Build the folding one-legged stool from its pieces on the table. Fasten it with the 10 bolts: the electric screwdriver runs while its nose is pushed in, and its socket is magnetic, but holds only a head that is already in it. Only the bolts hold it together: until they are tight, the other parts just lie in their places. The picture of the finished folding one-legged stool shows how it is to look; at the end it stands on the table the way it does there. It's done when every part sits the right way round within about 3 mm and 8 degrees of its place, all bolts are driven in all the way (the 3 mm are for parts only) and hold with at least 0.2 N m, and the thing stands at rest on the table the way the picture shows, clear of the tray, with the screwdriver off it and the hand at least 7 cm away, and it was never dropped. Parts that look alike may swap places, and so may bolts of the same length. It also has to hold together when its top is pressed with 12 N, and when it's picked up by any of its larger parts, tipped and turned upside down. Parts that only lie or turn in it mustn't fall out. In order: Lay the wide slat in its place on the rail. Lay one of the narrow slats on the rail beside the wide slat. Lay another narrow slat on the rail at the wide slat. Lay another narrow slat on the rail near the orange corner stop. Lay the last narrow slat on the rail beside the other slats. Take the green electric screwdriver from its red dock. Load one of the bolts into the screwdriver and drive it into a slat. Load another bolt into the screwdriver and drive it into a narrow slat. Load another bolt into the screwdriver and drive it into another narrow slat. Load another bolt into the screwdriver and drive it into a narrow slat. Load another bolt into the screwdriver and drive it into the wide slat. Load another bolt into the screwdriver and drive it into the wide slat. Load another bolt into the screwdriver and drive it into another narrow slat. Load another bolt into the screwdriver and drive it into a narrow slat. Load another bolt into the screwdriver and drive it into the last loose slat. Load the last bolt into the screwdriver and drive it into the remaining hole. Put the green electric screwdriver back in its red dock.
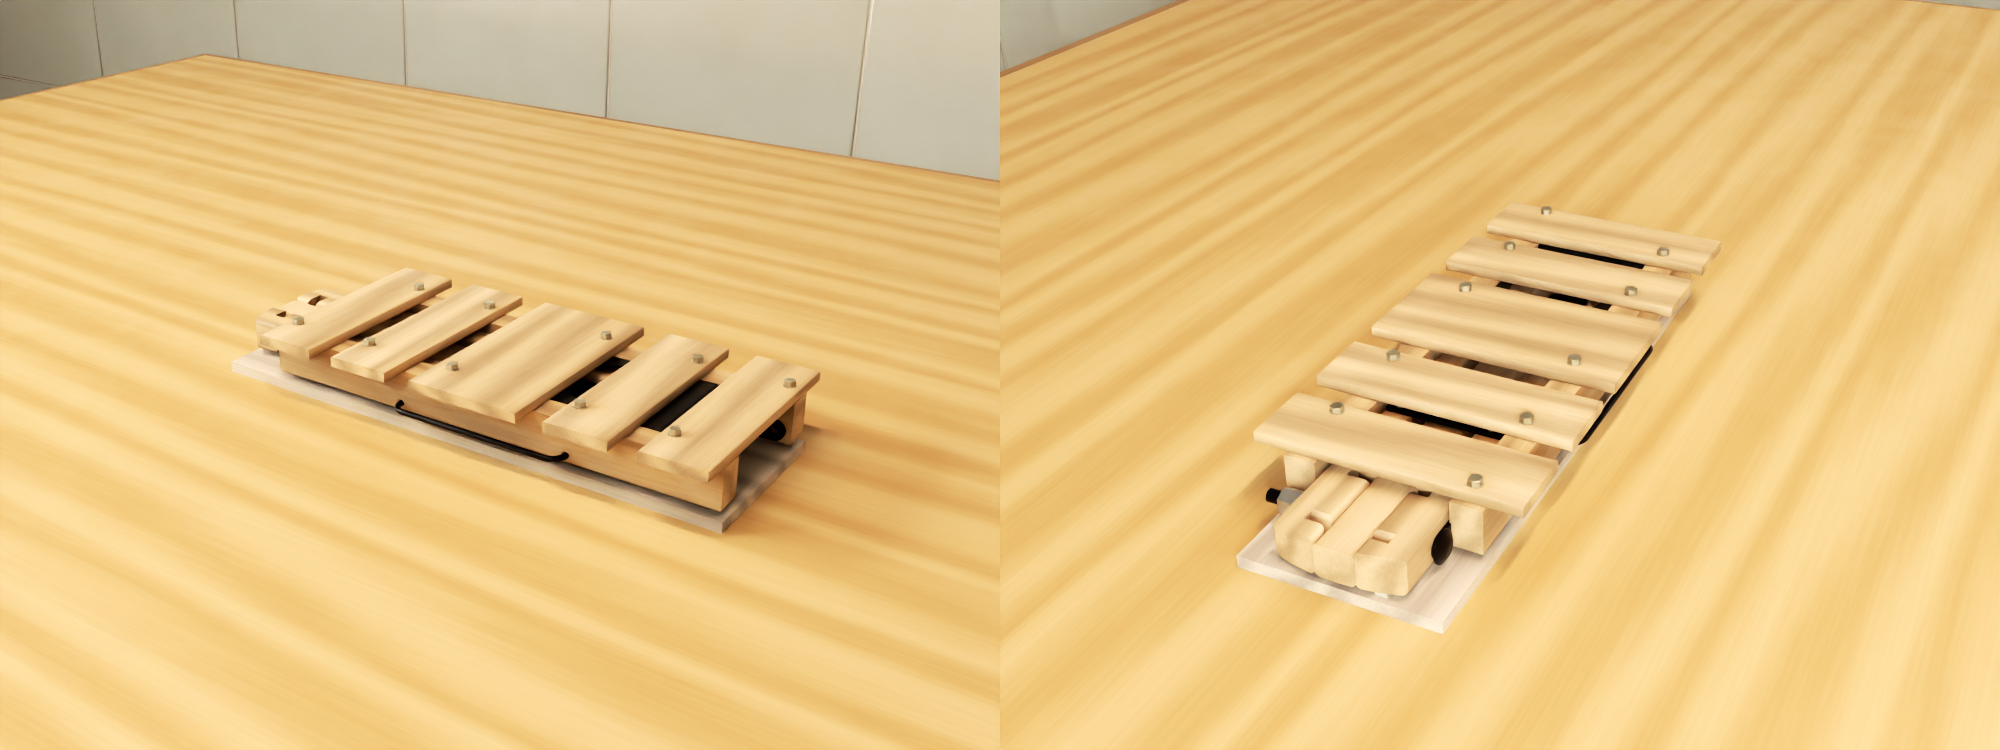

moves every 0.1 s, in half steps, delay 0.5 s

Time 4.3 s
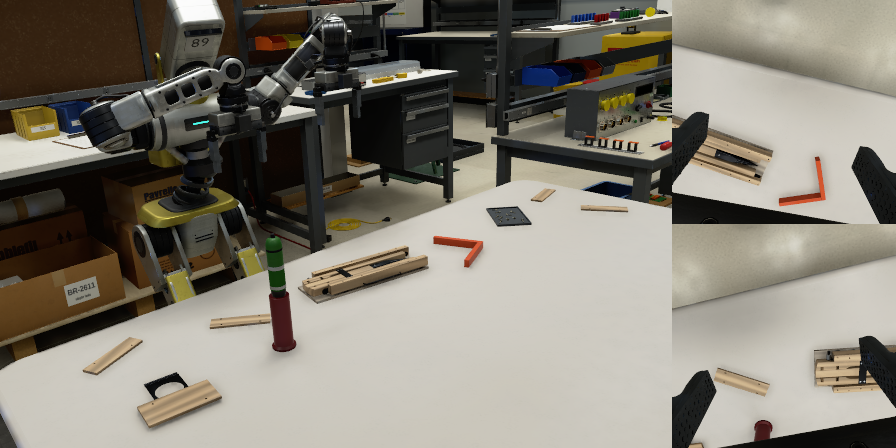C520 R441587604500600500578500563110e377553578 L500575661500600500578500563110e496521733

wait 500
R500498500 L500498500
hold
Re503510504 Le496514499
Le492524499
R500500500 L500500500
R500500500 L500500500e496514499
hold
hold
hold
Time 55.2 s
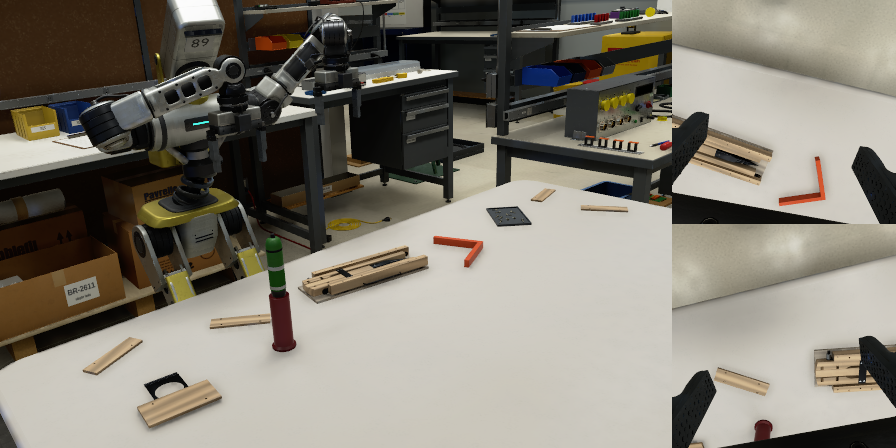C520 R441587604500600500578500563110e378555578 L500575661500600500577500563110e495524733

R500500500
hold
hold
L500500500
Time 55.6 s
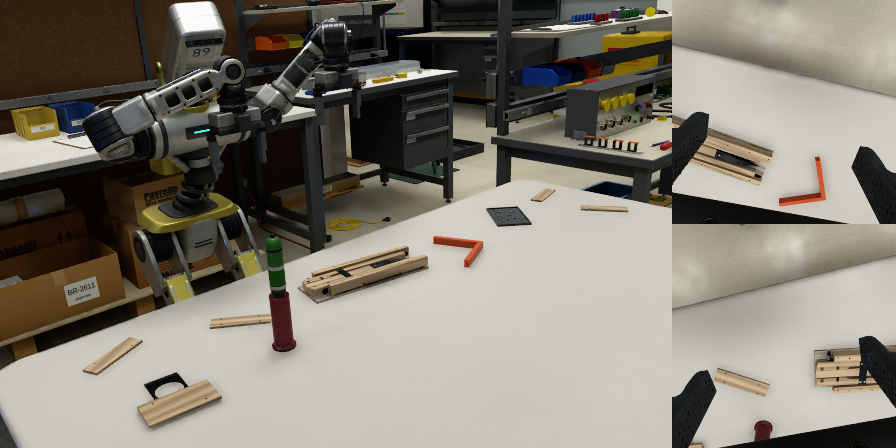C520 R441587604500600500578500563110e378556579 L500575661500600500578500563110e494526733

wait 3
B500500503
R505500503500498500500 L501500506500498500500 B500500511
R514500510500496500500 L505500517500496500500 B500500522
R525500516500492500500 L507500531500492500500 B500500534
R530500519500490500500 L508500537500490500500 B500500544
R528500520500490500500 L506500537500490500500 B500500553
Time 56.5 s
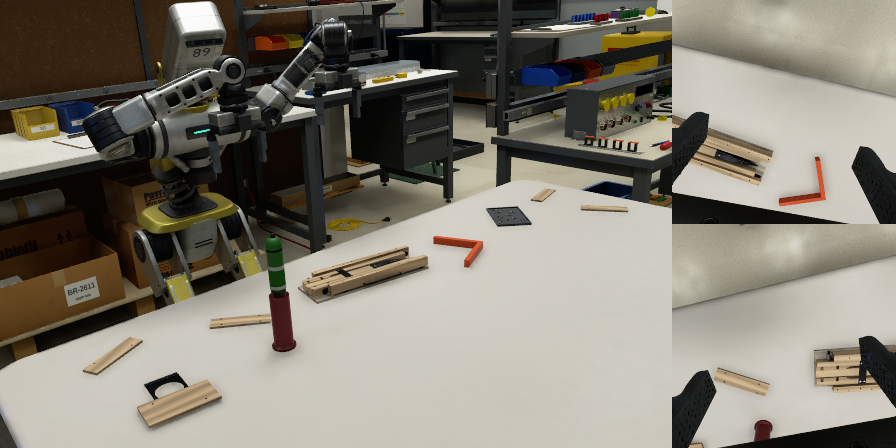C520 R442587604500600500578500563110e378556579 L500575661500600500577500563110e494526733

R524500520500492500500 L504500536500492500500 B500500561
R522500521500492500500 L501500532500492500500 B500500568
R518500519500492500500 L499500531500492500500 B500500573
R513500516500494500500 L498500525500494500500 B500500577
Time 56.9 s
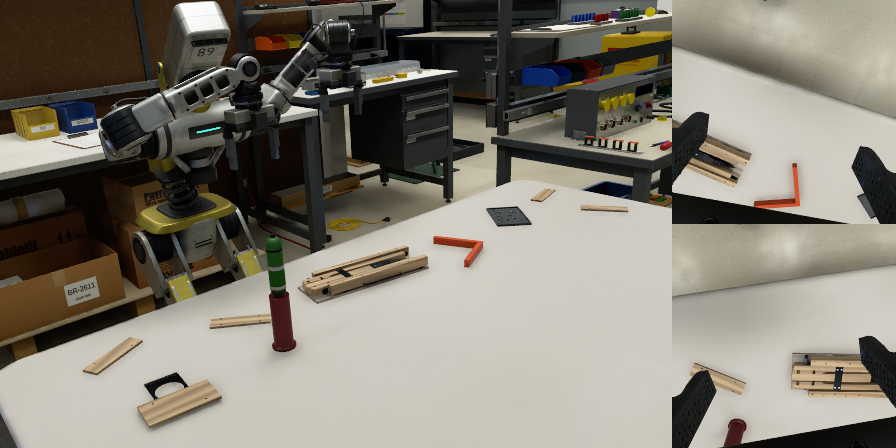C520 R456587614500600500566500575110e393556580 L503575680500600500565500576110e490528747

R508500513500496498500 L497500519500496500500 B500500580
R506500509500496498500 L496500513 B500500581
R503500506 L497498507502498500500 B500500579
R500500502500500500500 L500500500 B500500576
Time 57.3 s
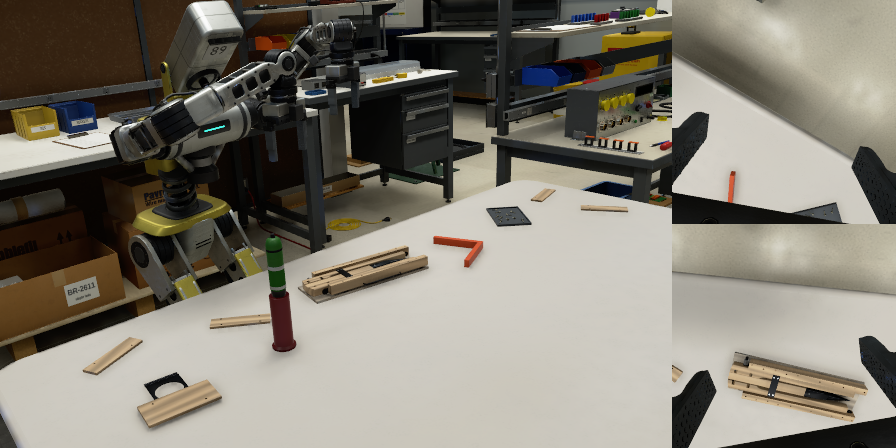C520 R474587633500600500544500590110e419555586 L502575710500600499543501590110e475531772

R497500494500502500500 L503500493 B500500572
R496500490 L504500489500504500500 B500500567
R495500485500504500500 L507500485500506500500 B500500559
R495500481500506500500 L511500480500506500500 B500500551
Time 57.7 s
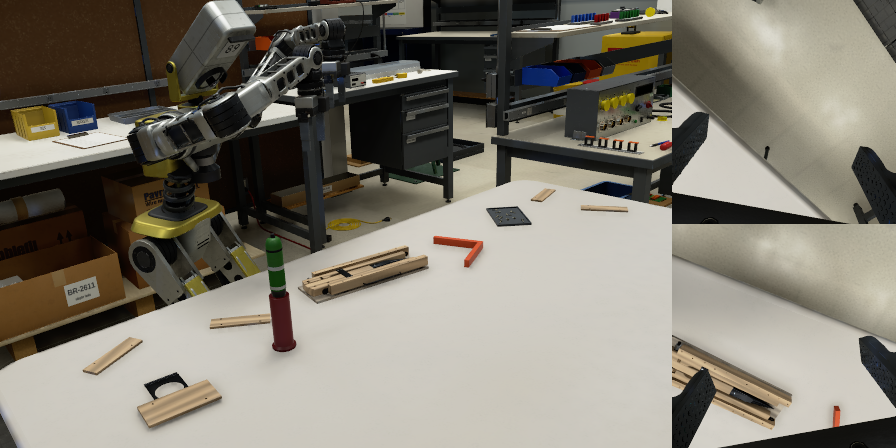C520 R485587654500600500522500598110e445555598 L495575735500600499522501598110e452533792

R496500474500508500500 L514500475500506500500 B500500541
R495500472500508500500 L518498473500508500500 B500500531
R495500468500510500500 L521500470500510500500 B500500520
R494500466500510500500 L521500470500510500500
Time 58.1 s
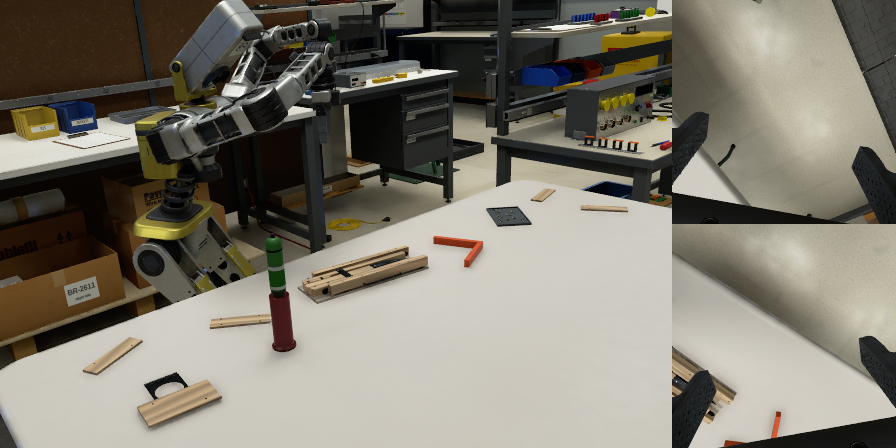C520 R490587671500600500504500600110e462555609 L486575753500600500504500600110e433532800

R494500466500510500500 L521500468500510500500 B507500502
R495500470500508500500 L518500473500508500500 B520500500
R501502482 L515502483 B535500500
R505504493500502502500 B548500500
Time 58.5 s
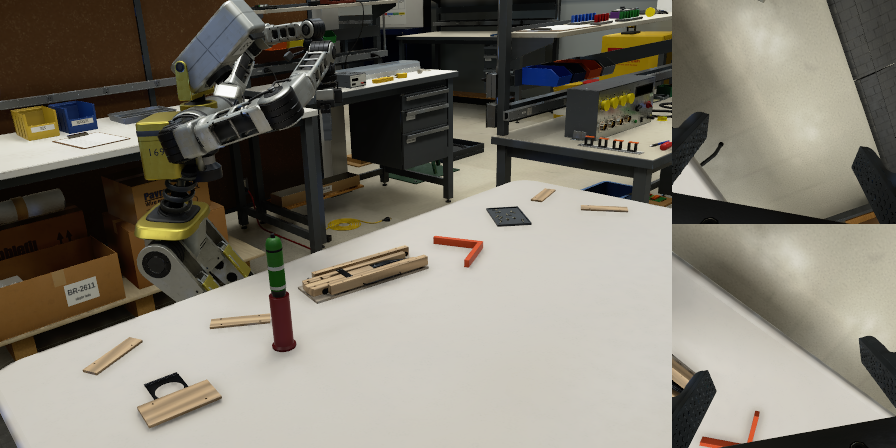C520 R491587675500600500501500600110e468556611 L484575756500600500501500600110e426528800

R502502498 L506500497 B556500500
B560500501
B558500501
B553500500
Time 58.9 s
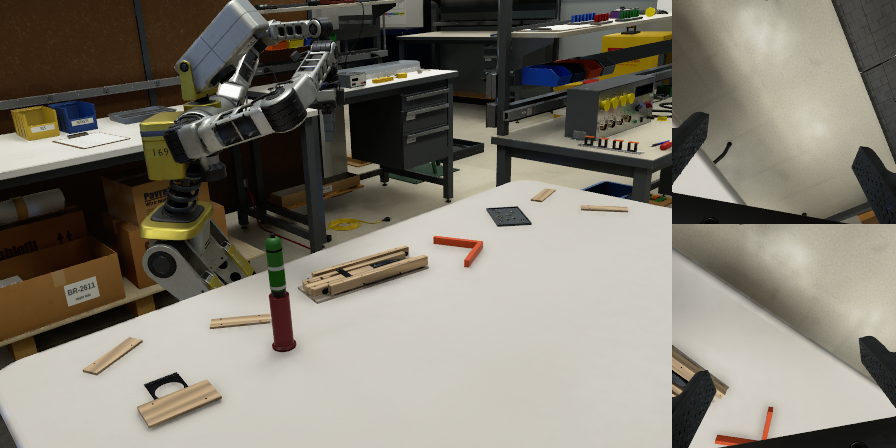C520 R497587669501600500505500600110e474557605 L494575751500600500505500600110e437526795

B543500500
L496500501 B530500500
B514500500
L496498501500502500500 B504500496
